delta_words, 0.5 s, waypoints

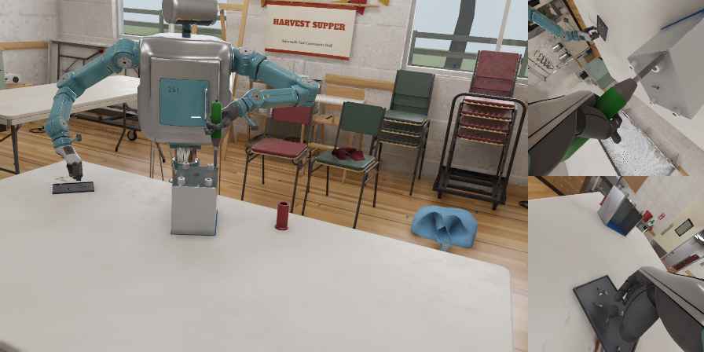R -681 673 1723, 5 100 -5, 67 -7 -74, 3, tips 18 34 106, 18 60 107, 7 44 74. L -134 384 1523, -7 19 -98, 97 -20 -11, 0, tips 18 -62 117, 21 -67 124, 5 -38 120. Base. Camera 1459, 2 33 94, 100 -7 0

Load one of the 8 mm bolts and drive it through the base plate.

R right 0 close 1t500500500i500500500m500500500 L right 3 tipaway 0t503485491i499516495m500504497
